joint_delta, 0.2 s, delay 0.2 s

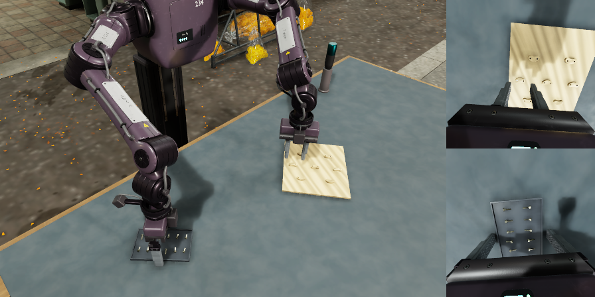R joints 95 47 -125 56 -66 20 56, 564 -465 13, 0 0 -100, -72 70 0, 110. L joints 97 -6 -125 47 -67 29 94, 605 15 54, 0 0 -100, 79 61 0, 40. Torso joints 650. Base. Camera 1074 -717 772, -57 52 -64, 68 74 -1

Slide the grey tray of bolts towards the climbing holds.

R499499500498500501499460 B500500500
